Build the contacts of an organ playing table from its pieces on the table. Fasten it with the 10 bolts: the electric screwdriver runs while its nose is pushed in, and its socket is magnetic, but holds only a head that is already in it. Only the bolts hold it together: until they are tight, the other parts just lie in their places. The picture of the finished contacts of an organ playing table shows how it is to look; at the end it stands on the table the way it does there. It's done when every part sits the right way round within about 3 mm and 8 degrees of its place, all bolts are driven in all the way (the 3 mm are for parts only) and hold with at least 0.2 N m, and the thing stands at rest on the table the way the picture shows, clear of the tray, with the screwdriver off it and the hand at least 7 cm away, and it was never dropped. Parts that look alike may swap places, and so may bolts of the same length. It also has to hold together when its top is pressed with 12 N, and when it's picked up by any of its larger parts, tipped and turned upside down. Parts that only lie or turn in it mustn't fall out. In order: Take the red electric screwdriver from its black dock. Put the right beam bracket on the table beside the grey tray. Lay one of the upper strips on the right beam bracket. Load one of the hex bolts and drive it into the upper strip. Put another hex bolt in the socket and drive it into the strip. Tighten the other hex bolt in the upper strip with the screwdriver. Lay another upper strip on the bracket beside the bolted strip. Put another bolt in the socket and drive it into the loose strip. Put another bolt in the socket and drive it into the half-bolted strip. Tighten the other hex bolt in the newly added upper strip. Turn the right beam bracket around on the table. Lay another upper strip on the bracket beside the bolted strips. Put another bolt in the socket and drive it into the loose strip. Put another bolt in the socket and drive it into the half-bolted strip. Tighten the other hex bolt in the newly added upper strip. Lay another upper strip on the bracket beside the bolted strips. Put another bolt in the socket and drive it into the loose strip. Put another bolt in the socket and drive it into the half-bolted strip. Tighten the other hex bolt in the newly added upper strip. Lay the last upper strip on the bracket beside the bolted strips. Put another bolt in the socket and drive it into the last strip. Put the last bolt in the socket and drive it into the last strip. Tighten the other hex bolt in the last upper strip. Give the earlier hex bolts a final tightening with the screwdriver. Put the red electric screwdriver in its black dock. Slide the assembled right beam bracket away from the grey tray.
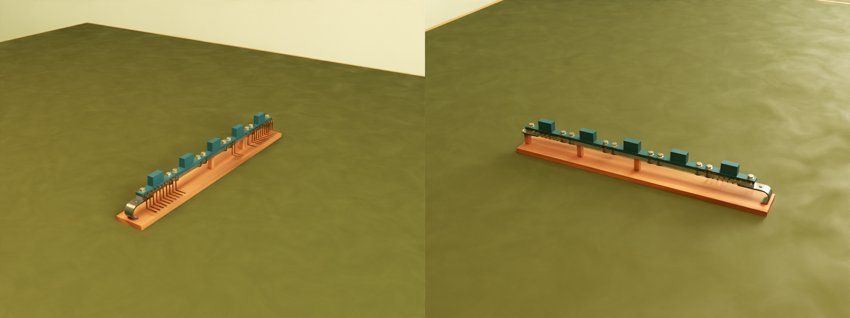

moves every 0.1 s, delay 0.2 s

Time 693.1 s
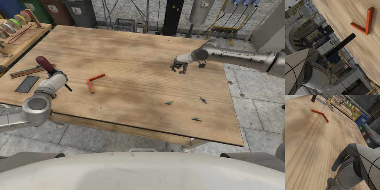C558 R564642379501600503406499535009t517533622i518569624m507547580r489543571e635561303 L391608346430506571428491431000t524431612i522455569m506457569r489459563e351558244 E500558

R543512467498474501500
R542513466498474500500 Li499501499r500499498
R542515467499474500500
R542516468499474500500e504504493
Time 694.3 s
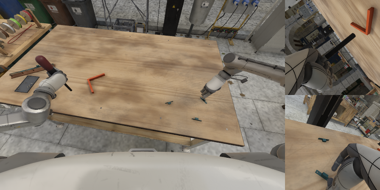C558 R608659345498600501419499442009t517533622i518569624m507547580r489543571e644567289 L391607347430506571429491431000t524431612i522455568m506457569r489459563e351557244 E500558

hold
hold
Li499501500
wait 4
Li500501500
Lr500500498
hold
hold
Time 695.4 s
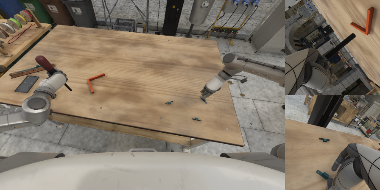C558 R609660345499600501419499442009t517533622i518569624m507547580r489543571e644567289 L391607346430507571429491431000t524431612i522455569m506457569r489459563e351557244 E500558

Li500500499
Lr500499499
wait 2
Rt500501500i500499500
R500501498t500502500i500497499m500500499r500500499 Li501501499
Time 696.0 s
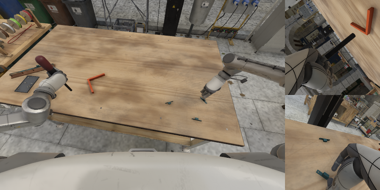C558 R609660345499600501419499442009t517533622i518569624m507547580r489543571e644567289 L391607346430506571429491431000t524431612i522455568m506457569r489460563e351557244 E500558

R500504496t500505499i501495498m500500496r500500497 Lm501496499
R499507495500501500500t500505499i501495498
R498509494t500499500i500501501m499500501r500500501
R498510495500501500500
R499508497 Li499501500
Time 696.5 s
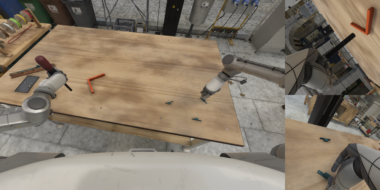C558 R609662344499600501418499442003t517536621i519565622m507547577r489543569e644568288 L391607346430507571429491431000t524431612i523455568m507457569r489460563e351557244 E500558

R499506498501501500500 Lm499496499r500498498
R500505498
R500504499
R500504500
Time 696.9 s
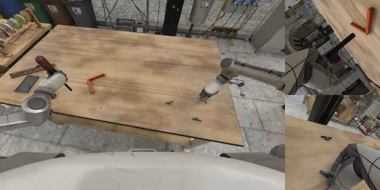C558 R608666343499600501418499443007t517534622i518568624m506546580r489543571e644570288 L391607347430507571429491431000t524431612i522455569m507457569r490460563e351557244 E500558

hold
R500501499
Rt500501500i500498500 Lr499499498
R500500499t500504500i500495500
